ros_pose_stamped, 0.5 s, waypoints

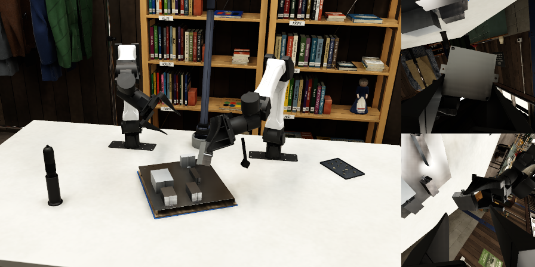R 379 -63 250, 18 86 -48, -43 51 75, 75. L 453 69 196, 46 -86 -20, 83 34 43, 74. Camera 1689 208 791, -91 -12 -40, -14 99 2
right_pose: {position: {x: 0.3785, y: -0.0630, z: 0.2503}, orientation: {x: -0.148, y: 0.847, z: 0.473, w: 0.191}}
right_gripper: {position: 0.0750}
left_pose: {position: {x: 0.4528, y: 0.0695, z: 0.1960}, orientation: {x: 0.539, y: 0.556, z: -0.194, w: 0.602}}
left_gripper: {position: 0.0738}

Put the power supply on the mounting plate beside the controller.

right_pose: {position: {x: 0.3785, y: -0.0630, z: 0.2503}, orientation: {x: -0.149, y: 0.847, z: 0.473, w: 0.191}}
left_pose: {position: {x: 0.4063, y: 0.0064, z: 0.2250}, orientation: {x: 0.576, y: 0.436, z: -0.301, w: 0.622}}
left_gripper: {position: 0.0679}
